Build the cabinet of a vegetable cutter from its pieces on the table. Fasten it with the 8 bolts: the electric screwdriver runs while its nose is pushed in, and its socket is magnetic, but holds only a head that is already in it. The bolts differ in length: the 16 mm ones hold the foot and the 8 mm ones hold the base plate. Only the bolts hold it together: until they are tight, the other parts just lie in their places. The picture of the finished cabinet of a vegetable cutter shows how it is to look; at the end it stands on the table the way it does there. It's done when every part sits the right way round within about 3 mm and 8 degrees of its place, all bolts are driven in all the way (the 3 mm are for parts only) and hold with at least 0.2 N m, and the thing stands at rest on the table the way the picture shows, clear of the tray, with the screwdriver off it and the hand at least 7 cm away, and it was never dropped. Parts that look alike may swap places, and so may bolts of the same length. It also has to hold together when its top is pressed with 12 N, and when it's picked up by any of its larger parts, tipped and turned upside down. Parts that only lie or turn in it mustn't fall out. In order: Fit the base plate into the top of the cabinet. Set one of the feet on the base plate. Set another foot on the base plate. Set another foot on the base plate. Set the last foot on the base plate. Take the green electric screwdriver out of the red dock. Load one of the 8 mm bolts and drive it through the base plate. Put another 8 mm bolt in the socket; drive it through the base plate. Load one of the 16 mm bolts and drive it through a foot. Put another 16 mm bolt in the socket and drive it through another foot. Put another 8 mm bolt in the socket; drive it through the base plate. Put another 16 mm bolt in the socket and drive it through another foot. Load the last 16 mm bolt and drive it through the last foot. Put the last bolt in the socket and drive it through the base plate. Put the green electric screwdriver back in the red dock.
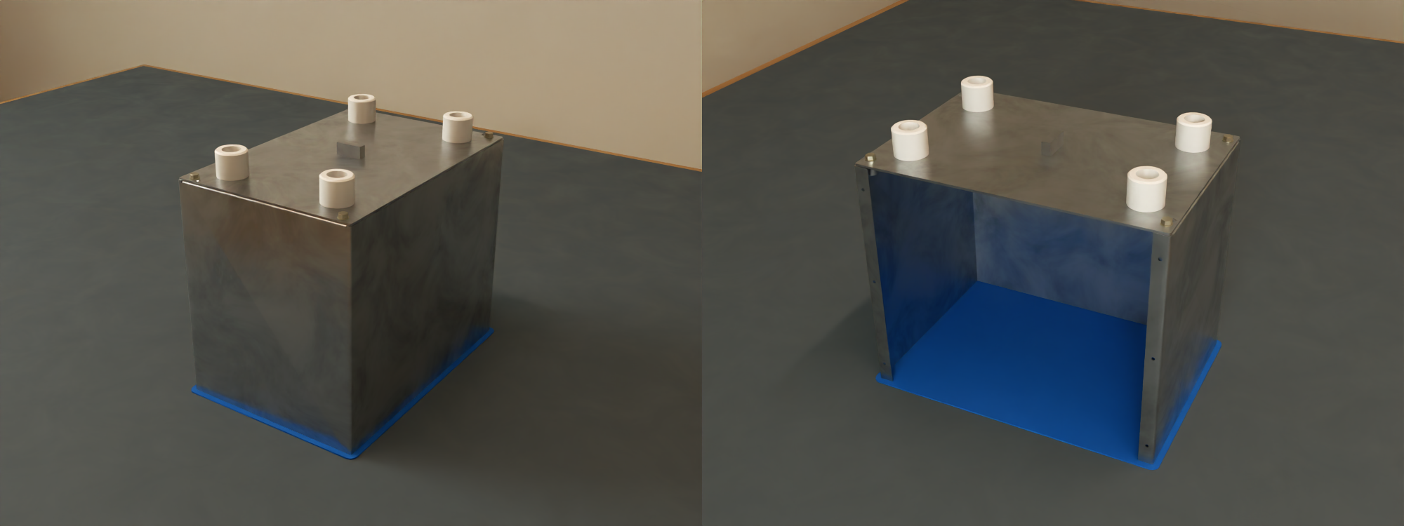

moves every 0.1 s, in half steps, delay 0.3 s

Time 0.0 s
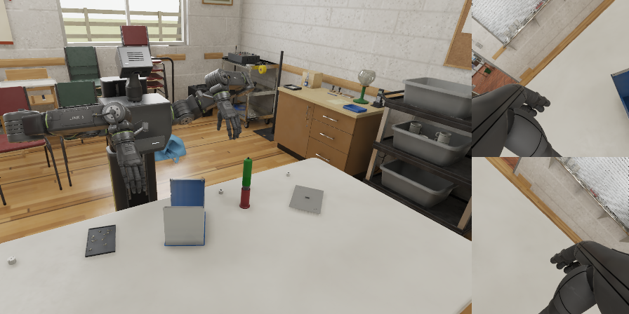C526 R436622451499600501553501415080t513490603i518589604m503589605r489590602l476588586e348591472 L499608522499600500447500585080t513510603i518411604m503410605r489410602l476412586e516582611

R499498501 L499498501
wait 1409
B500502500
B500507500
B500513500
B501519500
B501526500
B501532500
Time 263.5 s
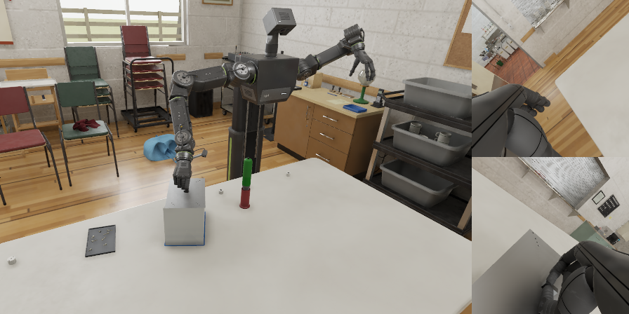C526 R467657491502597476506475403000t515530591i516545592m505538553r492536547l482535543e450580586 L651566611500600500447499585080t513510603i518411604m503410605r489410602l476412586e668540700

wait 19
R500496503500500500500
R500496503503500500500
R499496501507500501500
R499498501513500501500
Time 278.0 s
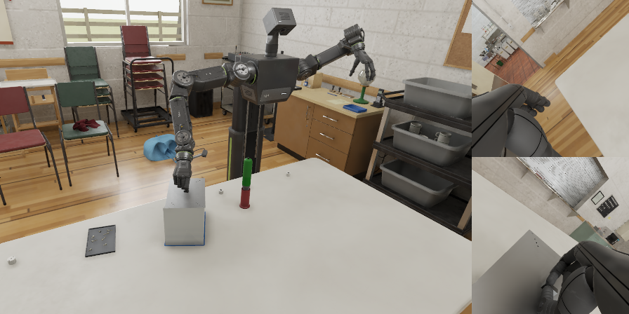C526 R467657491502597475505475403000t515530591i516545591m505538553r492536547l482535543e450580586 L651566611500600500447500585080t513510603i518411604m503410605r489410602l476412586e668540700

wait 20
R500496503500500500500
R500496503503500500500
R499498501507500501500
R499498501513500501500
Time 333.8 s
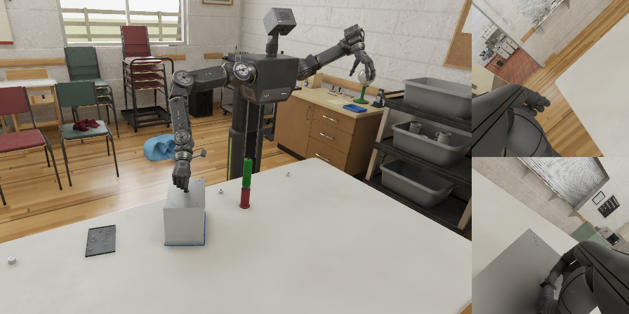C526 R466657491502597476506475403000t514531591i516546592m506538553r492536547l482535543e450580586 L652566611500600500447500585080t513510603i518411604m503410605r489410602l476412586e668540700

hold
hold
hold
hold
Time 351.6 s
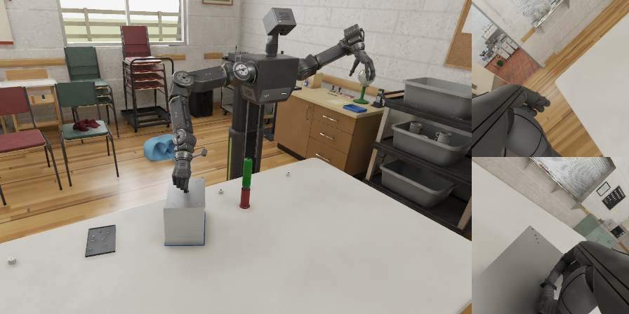C526 R466657491502598481503481402000t514531591i516546591m506538553r492536547l482535543e450580586 L651566611500600500447500585080t513510603i518411604m503410605r489410602l476412586e668540700

hold
hold
hold
hold
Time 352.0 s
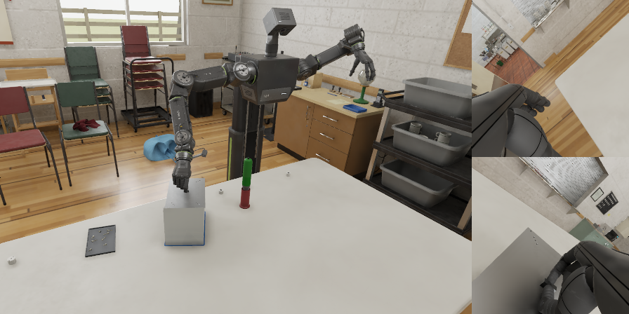C526 R466657491502597476503476403000t514531591i516546592m506538553r492536547l482535543e450580586 L651566611500600500447500585080t513510603i518411604m503410605r489410602l476412586e668540700

hold
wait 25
R499496504500500500500
R499498504503500500500
R497498503507502501500
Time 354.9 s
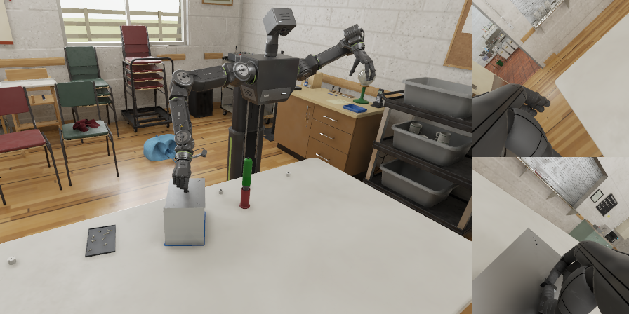C526 R466657491502597475504475403000t514531591i516546592m506538553r492536547l482535543e449580586 L651566611500600500447500585080t513510603i518411604m503410605r489410602l476412586e668540700

R497498503513500501500
R500498503
hold
R499498504497500500500
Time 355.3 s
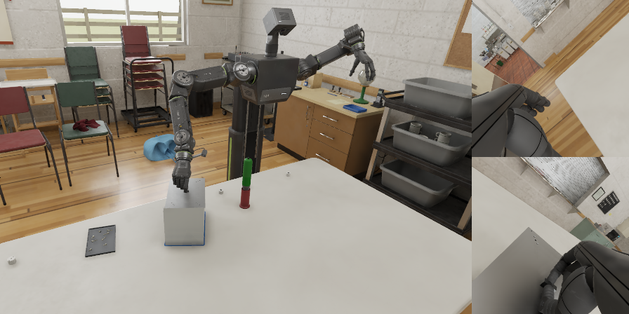C526 R466657491502597477504477403000t514531591i516546592m506538553r492536547l482535543e450580586 L651566611500600500447500585080t513510603i518411604m503410605r489410602l476412586e668540700

R499496504492500500500
R500496506487500499500
R500496506487500499500
hold
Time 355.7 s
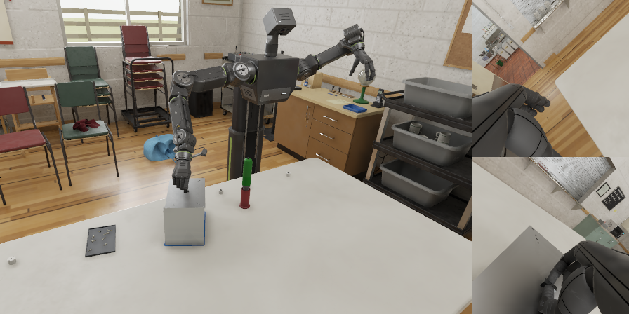C526 R466657492502598481504481402000t514531591i516546591m506538553r492536547l482535543e450580586 L651566611500600500447500585080t513510603i518411604m503410605r489410602l476412586e668540700

hold
hold
hold
hold
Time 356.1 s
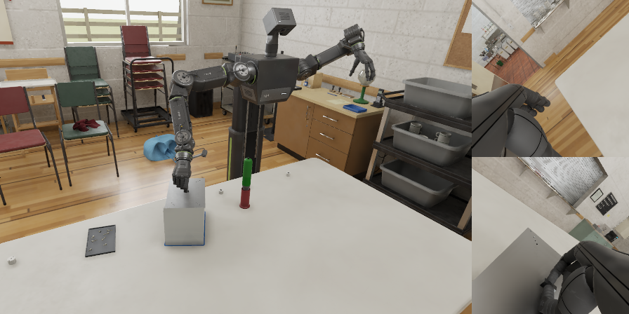C526 R466657491502597475503475403000t514531591i516546592m506538553r492536547l482535543e449580586 L651566611500600500447500585080t513510603i518411604m503410605r489410602l476412586e668540700

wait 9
R499496504503500500500
R497496503507500501500
R497496503511502500500
R497496503513502501500
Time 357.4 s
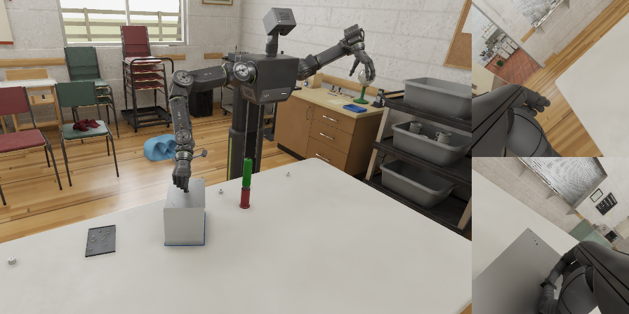C526 R466657492502597475503475403000t514532591i516546592m506538553r492536547l482535543e449580587 L651566611500600500447500585080t513510603i518411604m503410605r489410602l476412586e668540700

R497496503514502500500
R496498504516500501500
R496498504516500501500
R496498504516502501500
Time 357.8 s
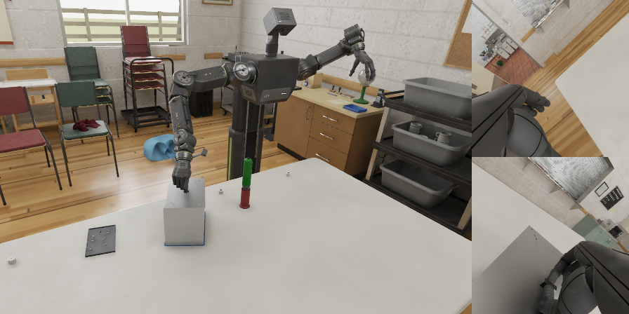C526 R466657492502598481503481402000t514532591i516546592m506538553r492536547l482535543e450580586 L652566611500600500447500585080t513510603i518411604m503410605r489410602l476412586e668540700

R496498504516502501500
R496498504516502501500i503485489
R496498507516502501500
R496498507513500501500
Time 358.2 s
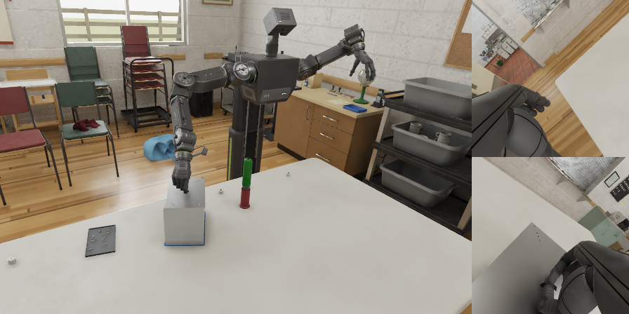C526 R466658492501600491502491400000t514532591i516546591m506538553r492536547l482535543e451581585 L652567611500600500447499585080t513510603i518411604m503410605r489410602l476412586e668540700

R497498506510500501500i503485489
hold
hold
R496498507
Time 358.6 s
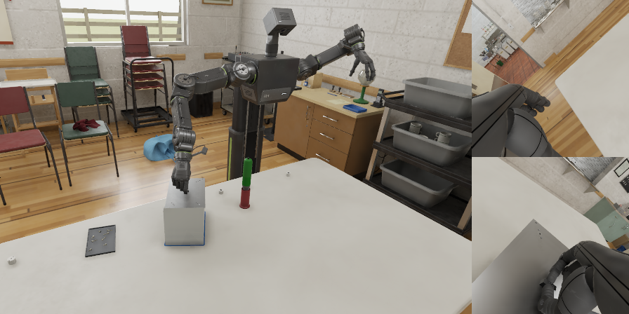C526 R466657492500600499502499400000t515532591i516546591m506538553r492536547l482535543e452582584 L652566611500600500447500585080t513510603i518411604m503410605r489410602l476412586e668540700

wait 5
Rt501509495i502490494
Rt500502499i500498499
Rt500499500i500501500
Rt500498500i500501500
Rt500497500i500501499
Rt500496500i500501499
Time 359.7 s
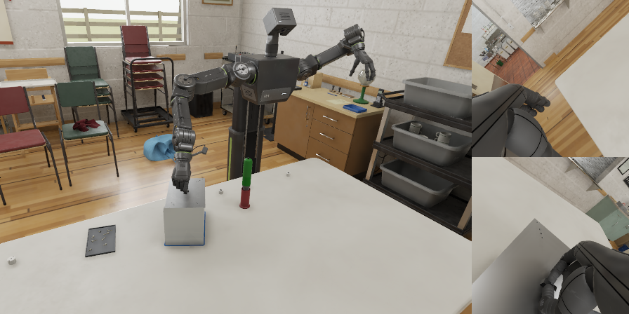C526 R466657492500600501502501400000t514532591i516547591m506538553r492536547l482535543e452583583 L652566611500600500447500585080t513510603i518411604m503410605r489410602l476412586e668540700

Rt500494500i500504499m500499503r500500501l500499502
Ri499505500m500500505r500499503
Rt500497500m500500505r500498506l501498505
Ri499501501m500500505l500499503
